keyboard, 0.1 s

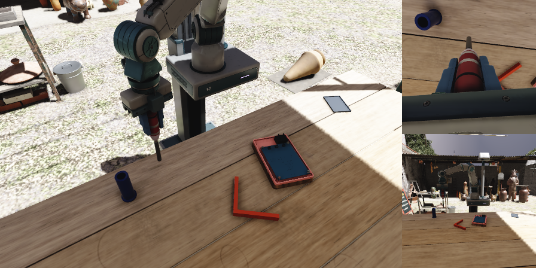R -132 428 476, -1 100 -1, 74 1 67, 30. Base. Camera 688, -1 69 72, 100 2 0

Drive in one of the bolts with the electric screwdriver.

> d21 f3 w7 q4 x30
